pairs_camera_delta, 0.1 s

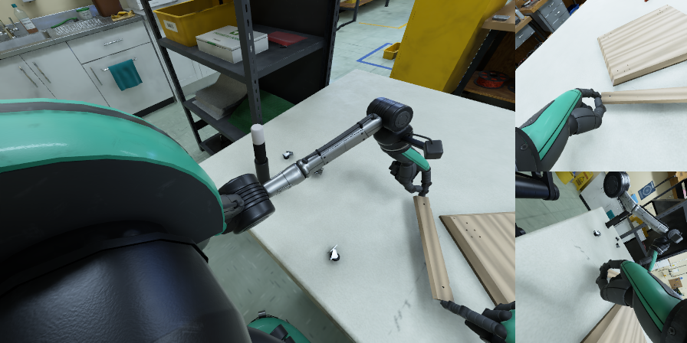R 384 263 364, 20 38 90, -69 -60 40, 0, tips 32 78 94, 28 106 122, 5 41 64, -10 38 58, -22 37 55. L 346 53 539, -6 83 55, -98 5 -20, 0, tips 32 -78 94, 27 -108 122, 5 -40 64, -10 -37 59, -22 -37 54. Base. Head 50 42. Camera 520, -11 -67 -73

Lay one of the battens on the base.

R: position x=+15 y=+18 z=+2 rotation rx=-0.3 ry=-0.2 rz=+0.2 thumb thumb_x=+0 thumb_y=+0 thumb_z=+0 index index_x=-5 index_y=+4 index_z=-1 middle middle_x=+0 middle_y=-1 middle_z=+1 ring ring_x=+0 ring_y=+0 ring_z=+0 little little_x=+0 little_y=+0 little_z=+0 | L: position x=+3 y=+22 z=+1 rotation rx=-1.3 ry=+0.6 rz=+1.1 thumb thumb_x=+0 thumb_y=+0 thumb_z=+0 index index_x=+4 index_y=+6 index_z=+2 middle middle_x=+0 middle_y=+0 middle_z=+0 ring ring_x=+0 ring_y=+0 ring_z=+0 little little_x=+0 little_y=+0 little_z=+1 | base forward=+0 left=+0 turn_left=+0.0 | head pan=-0.1 tilt=+0.0
